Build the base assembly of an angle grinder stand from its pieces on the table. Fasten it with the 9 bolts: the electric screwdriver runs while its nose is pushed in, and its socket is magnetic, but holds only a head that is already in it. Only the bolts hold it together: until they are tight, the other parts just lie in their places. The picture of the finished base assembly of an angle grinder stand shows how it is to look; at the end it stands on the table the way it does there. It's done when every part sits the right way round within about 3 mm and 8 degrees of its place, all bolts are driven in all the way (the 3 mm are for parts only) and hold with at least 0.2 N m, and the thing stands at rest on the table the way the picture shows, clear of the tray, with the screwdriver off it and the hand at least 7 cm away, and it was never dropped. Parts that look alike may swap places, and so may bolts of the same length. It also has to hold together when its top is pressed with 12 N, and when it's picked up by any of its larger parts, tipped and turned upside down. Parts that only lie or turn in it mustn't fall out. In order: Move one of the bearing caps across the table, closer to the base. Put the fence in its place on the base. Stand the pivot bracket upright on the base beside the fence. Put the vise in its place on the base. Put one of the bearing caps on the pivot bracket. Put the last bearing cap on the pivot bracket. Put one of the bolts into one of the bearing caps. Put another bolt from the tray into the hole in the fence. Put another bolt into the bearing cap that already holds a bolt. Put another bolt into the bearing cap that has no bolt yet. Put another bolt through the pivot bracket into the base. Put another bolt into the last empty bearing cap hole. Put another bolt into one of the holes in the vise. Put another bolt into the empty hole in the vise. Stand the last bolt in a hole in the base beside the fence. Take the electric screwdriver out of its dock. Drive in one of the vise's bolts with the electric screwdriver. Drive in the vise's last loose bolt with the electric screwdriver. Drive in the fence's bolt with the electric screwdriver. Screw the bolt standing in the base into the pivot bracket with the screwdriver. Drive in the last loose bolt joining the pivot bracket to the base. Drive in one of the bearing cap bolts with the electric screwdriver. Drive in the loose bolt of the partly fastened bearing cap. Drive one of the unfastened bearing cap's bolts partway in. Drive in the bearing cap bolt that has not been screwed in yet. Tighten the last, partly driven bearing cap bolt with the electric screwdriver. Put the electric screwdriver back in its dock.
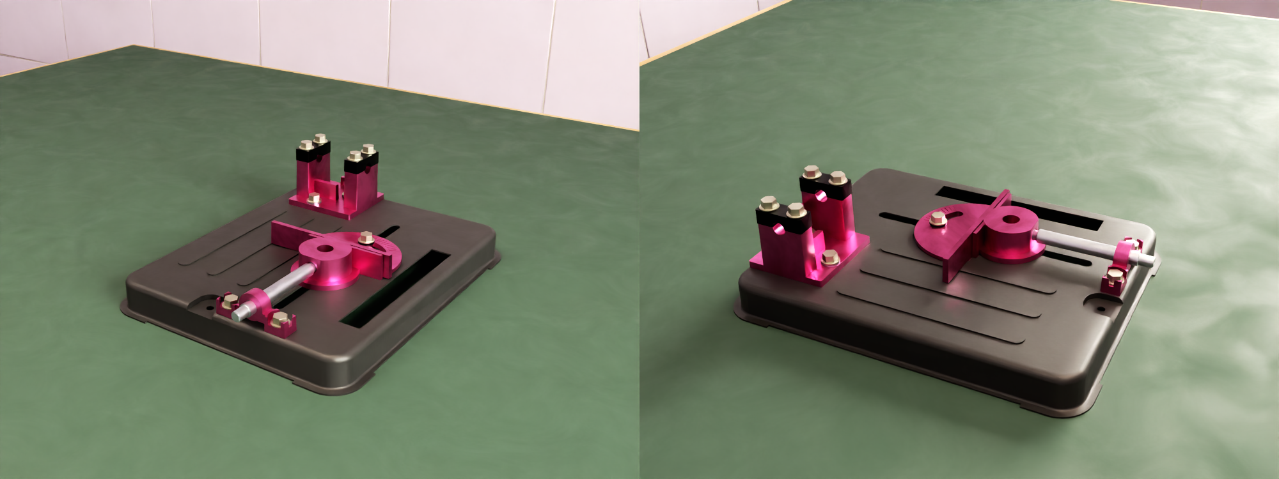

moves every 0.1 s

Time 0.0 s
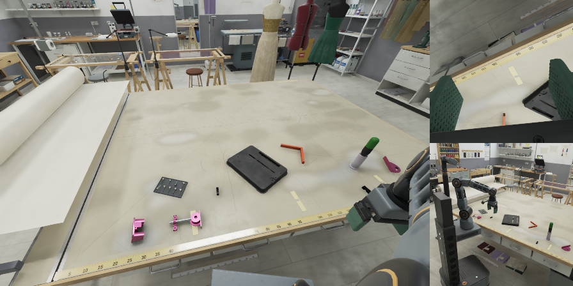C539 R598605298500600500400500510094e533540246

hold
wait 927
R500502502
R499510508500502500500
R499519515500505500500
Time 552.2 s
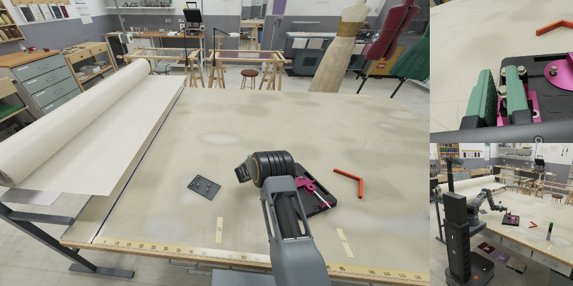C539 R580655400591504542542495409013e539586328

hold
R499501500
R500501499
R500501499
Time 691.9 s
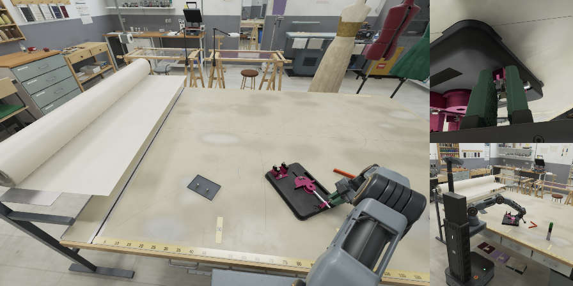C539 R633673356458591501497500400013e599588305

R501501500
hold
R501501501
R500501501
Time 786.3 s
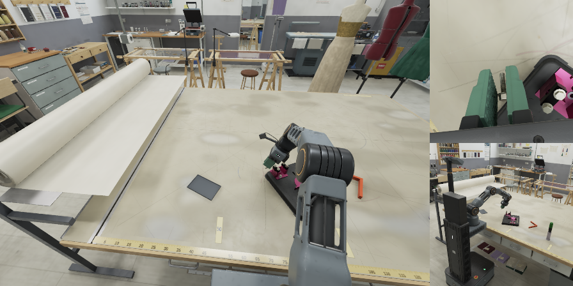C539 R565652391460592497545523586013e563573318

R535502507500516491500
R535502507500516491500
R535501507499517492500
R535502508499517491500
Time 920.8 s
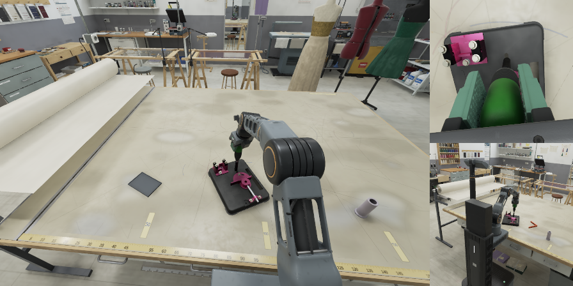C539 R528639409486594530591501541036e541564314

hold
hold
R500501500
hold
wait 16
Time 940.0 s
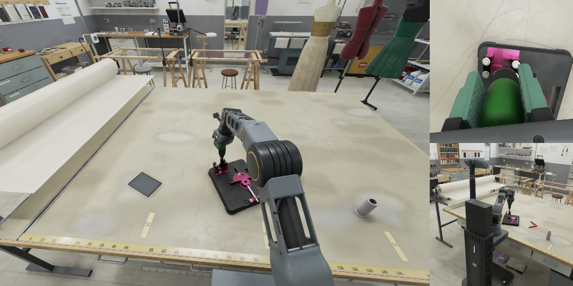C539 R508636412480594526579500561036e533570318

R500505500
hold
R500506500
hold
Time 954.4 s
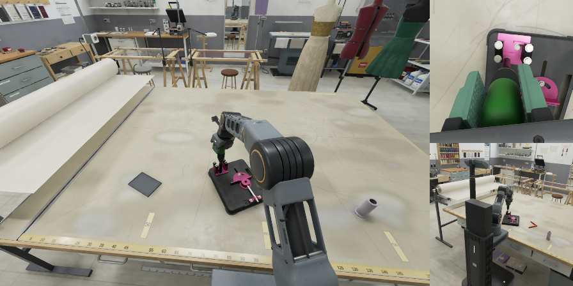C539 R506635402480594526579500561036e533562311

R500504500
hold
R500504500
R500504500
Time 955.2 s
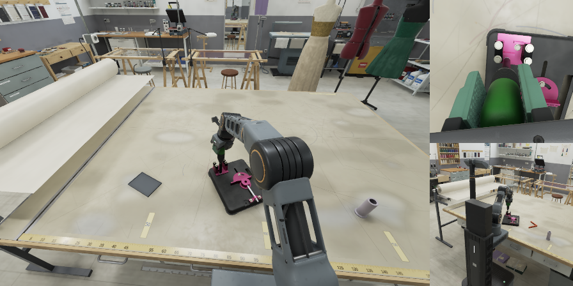C539 R506636403480594526579500561036e533562311

hold
R500504500
R500505500
hold
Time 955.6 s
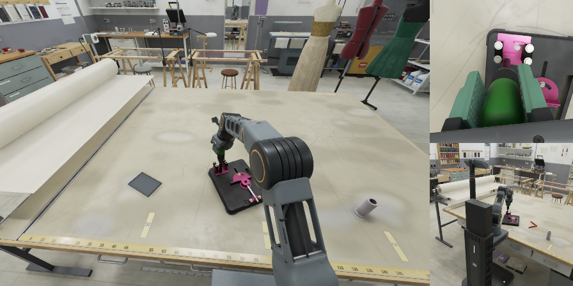C539 R506637403480594526579500561036e533562311

hold
hold
hold
hold
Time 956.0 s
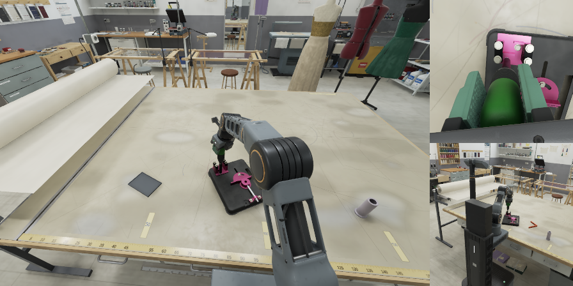C539 R506637403480594526579500561036e533562311

hold
hold
hold
hold
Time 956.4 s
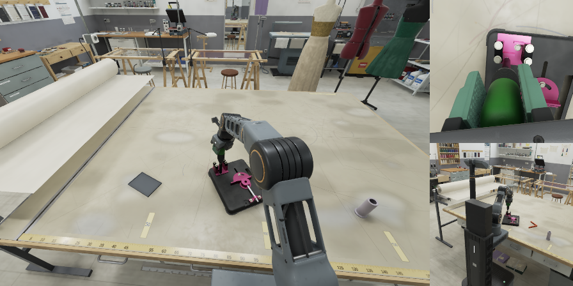C539 R506637403480594526579500561036e533562311

hold
hold
R500504500
hold
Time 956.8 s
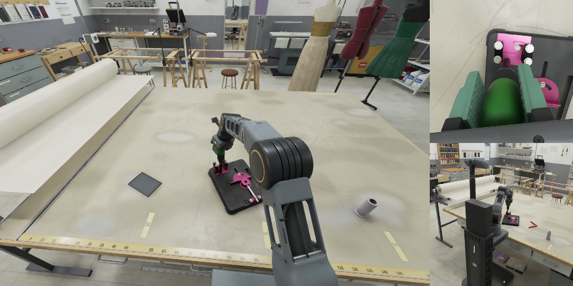C539 R506637403480594526579500561036e533563311

R500504500
R500504500
R500505500
hold
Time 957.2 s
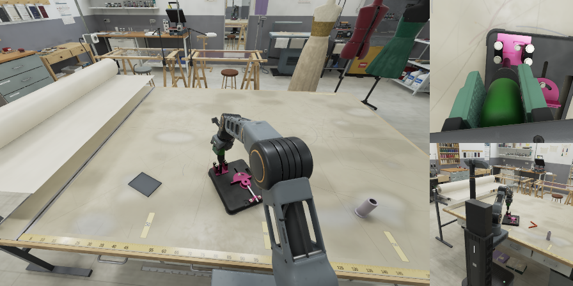C539 R506637403480594526579500561036e533563311

hold
R500504500
R500505500
hold
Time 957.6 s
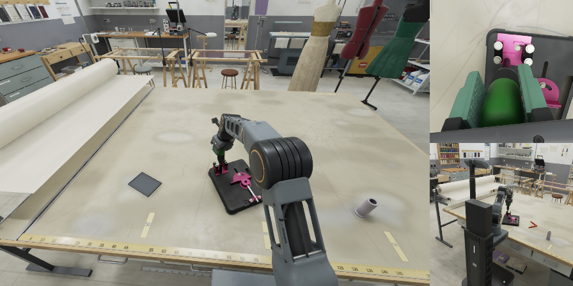C539 R506638403480594526579500561036e533563312

hold
hold
R500505500
hold
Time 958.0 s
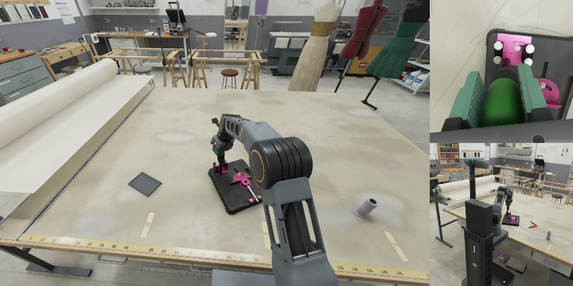C539 R506638403480594526579500561036e533563312

R500505500
hold
R500505500
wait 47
R500502500
R500496500
R500486500
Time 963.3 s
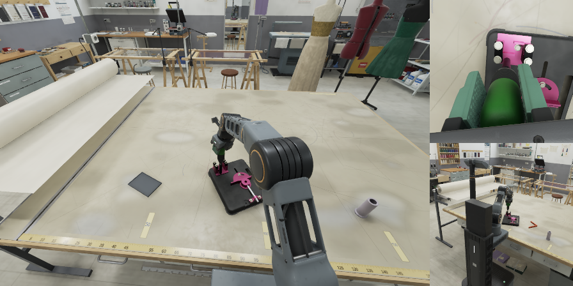C539 R506637402480594526579500561036e533562311

R500475499
R496460500
R491455501
R487459504
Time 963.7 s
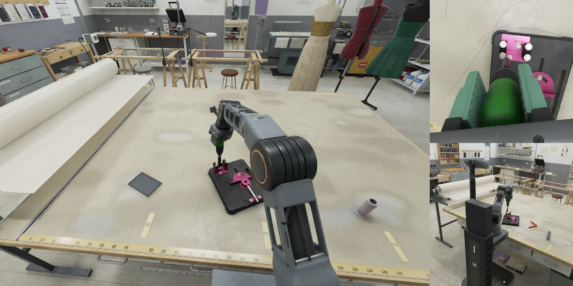C539 R504624403480595526579500561036e533560309

R488470503
R492483502
hold
hold
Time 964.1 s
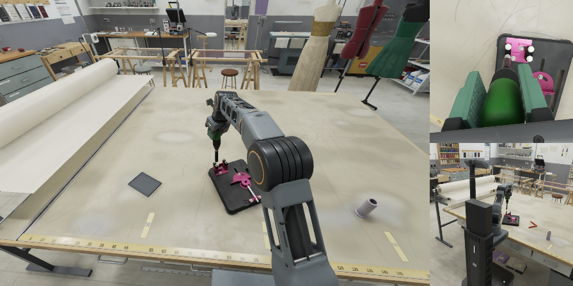C539 R501615404480595526579500561036e532561309

R500499500
hold
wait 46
R500500500
R501506500
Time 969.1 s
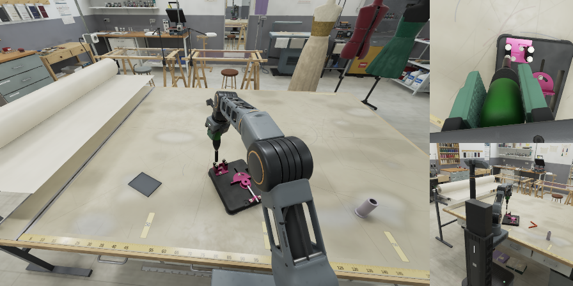C539 R501616404480594526579500561036e531561309

R501512500
R501515500
R500514500
R500512500
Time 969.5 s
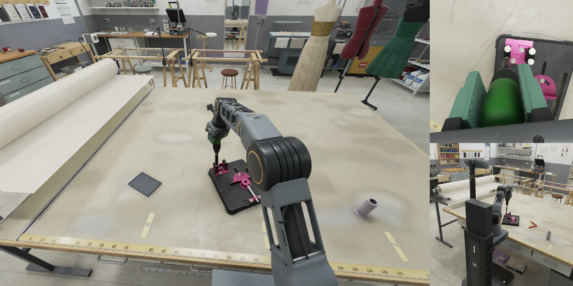C539 R501622404480594526579500561036e531562310

R500508500
hold
R501501499
hold
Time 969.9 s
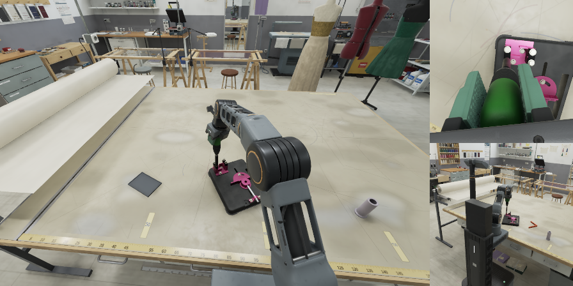C539 R501624404480594526579500561036e531562310

hold
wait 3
R500501499
hold
hold
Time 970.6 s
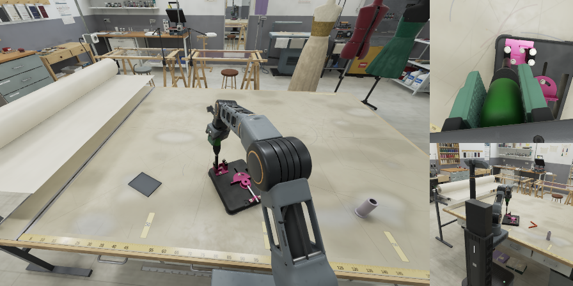C539 R501624404480594526579500561036e531561310

hold
hold
R500500500
hold
hold
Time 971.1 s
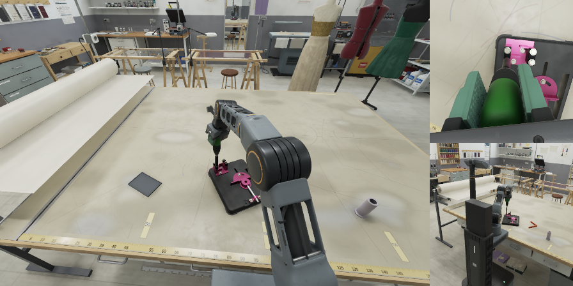C539 R501624404480594526579500561036e531562310

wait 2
R500502500
R500503500
R500504500
R500504500
R500504500
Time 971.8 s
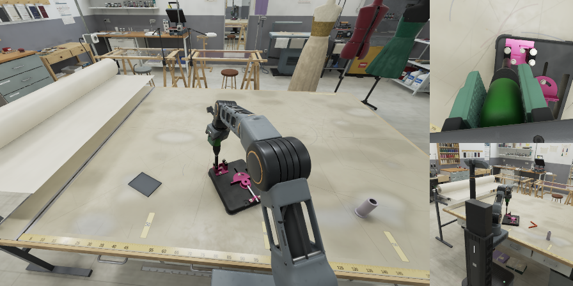C539 R501624404480594526579500561036e531562310

hold
R500504500
hold
R500505500
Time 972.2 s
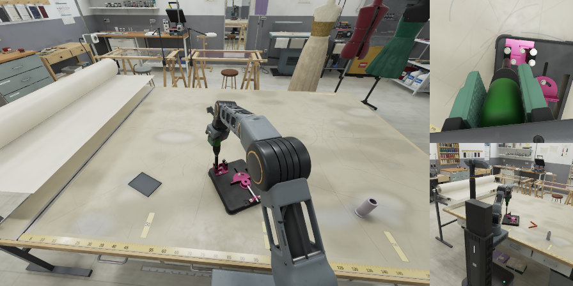C539 R501625404480594526579500561036e531562310

hold
hold
hold
hold
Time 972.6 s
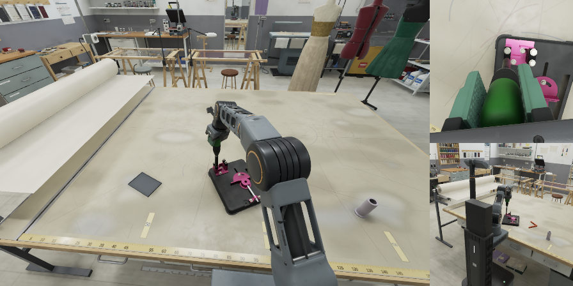C539 R501625404480594526579500561036e531562310

hold
hold
hold
hold
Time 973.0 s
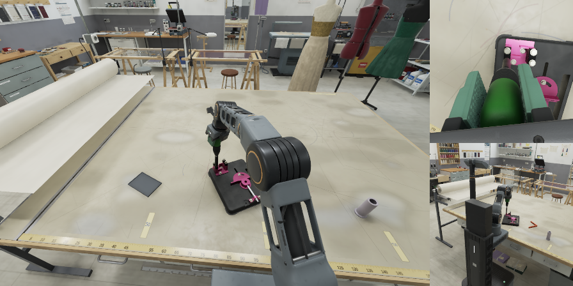C539 R501625404480594526579500561036e531562310

hold
hold
hold
hold
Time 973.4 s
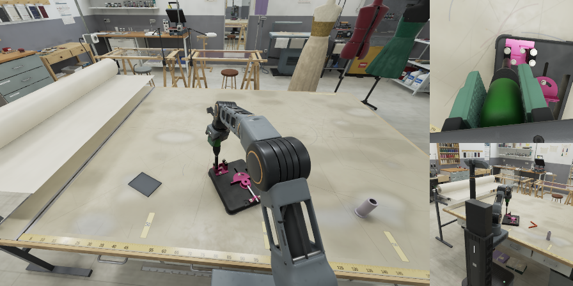C539 R501625404480594526579500561036e531562310

R500504500
hold
R500505500
hold
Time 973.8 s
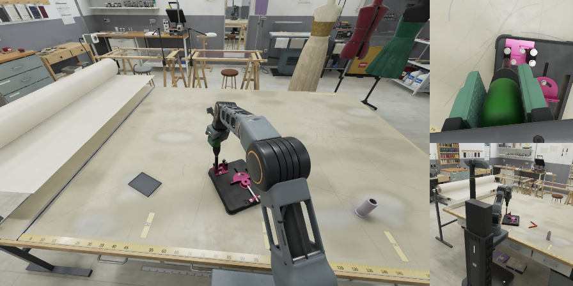C539 R501625404480594526579500561036e531562310

hold
hold
hold
hold
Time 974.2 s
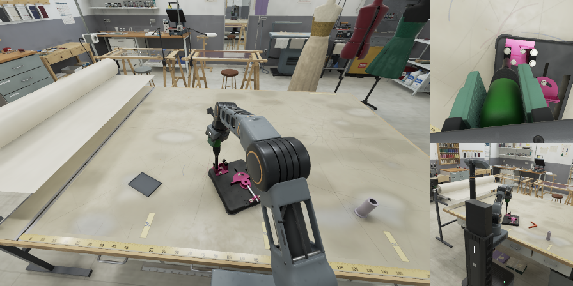C539 R501626404480594526579500561036e531562310

hold
hold
hold
hold
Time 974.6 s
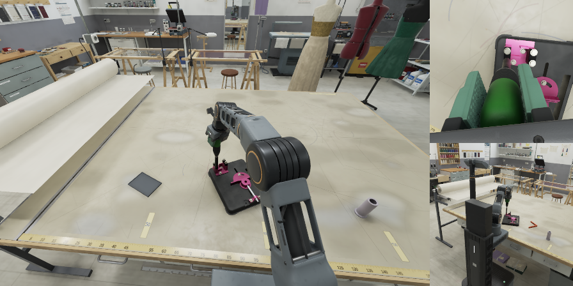C539 R501626404480594526579500561036e531562310

R500501500
R500498500
R500493500
R500489500
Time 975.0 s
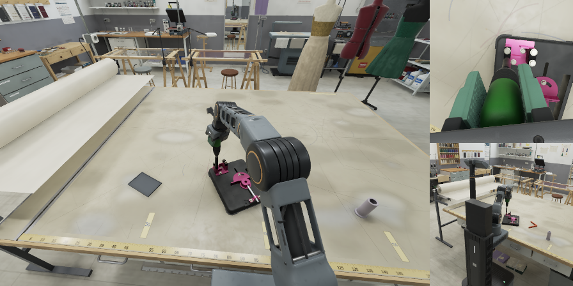C539 R501625404480594526579500561036e531562310

R500486500
hold
R500497500
hold
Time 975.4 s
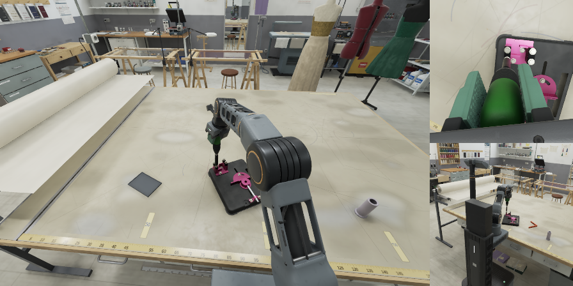C539 R501622404480595526579500561036e531562310

hold
hold
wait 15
R500496501
R497489507
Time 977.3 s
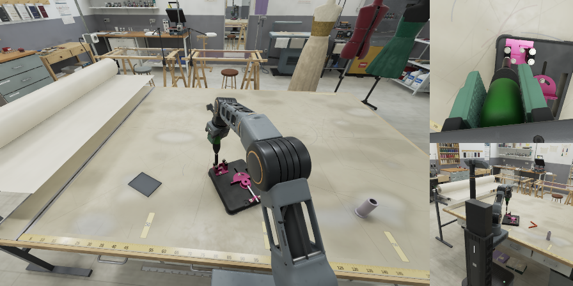C539 R501621404480595526579500561036e531562310

R496483512
R496484514
R498488511500499500500
R499494506
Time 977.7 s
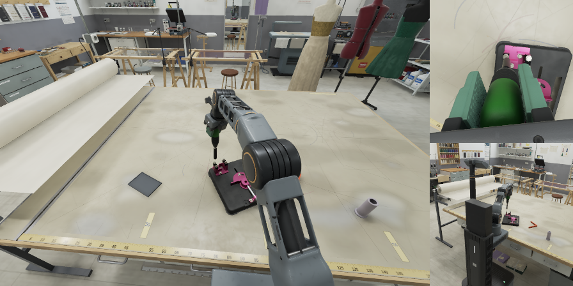C539 R499616409480595525579500561036e530567314

hold
hold
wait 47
R499504499
R498512498
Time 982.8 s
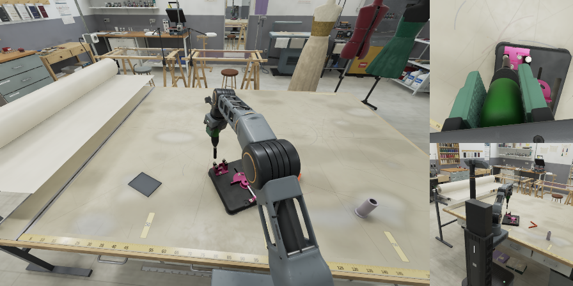C539 R499616409480595526579500562036e530567315

R497516498
R499514498
R500510499
R501508499
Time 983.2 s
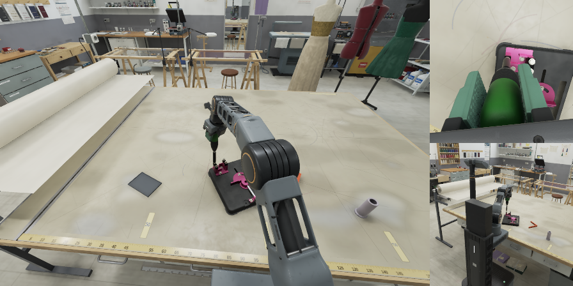C539 R498623409480594526579500562036e530567314

R500505500
hold
hold
R500500499
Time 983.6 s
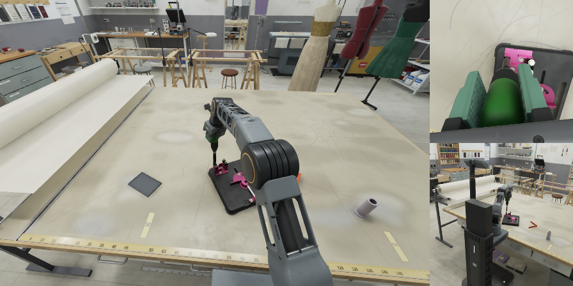C539 R498624409480595526579500562036e529567315

hold
hold
R500501500
R501501500
hold
